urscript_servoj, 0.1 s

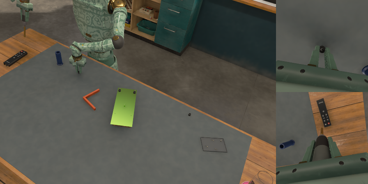R joints 143 66 -124 121 120 -90 79, 471 -315 1047, 30 0 -95, -1 -100 0, 33. L joints 80 35 -96 99 98 -91 108, 470 153 786, 0 0 -100, 24 -97 0, 15. Torso joints 285. Base. Camera 1423 1088 1930, -64 -29 -71, -50 86 9
servoj([2.4892, 1.1512, -2.1697, 2.1162, 2.0909, -1.5769, 1.3737]) # right
rq_move(178) # right
servoj([1.4001, 0.6167, -1.6687, 1.7340, 1.7150, -1.5910, 1.8848]) # left
rq_move(220) # left
set_torso([0.285])
set_base([0.000, 0.000, 0.0000])

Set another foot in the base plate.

servoj([2.4906, 1.1514, -2.1692, 2.1159, 2.0924, -1.5782, 1.3737]) # right
rq_move(201) # right
servoj([1.4569, 0.5678, -1.6527, 1.6836, 1.7963, -1.6395, 1.8859]) # left
rq_move(228) # left
set_base([0.000, 0.000, -0.0001])
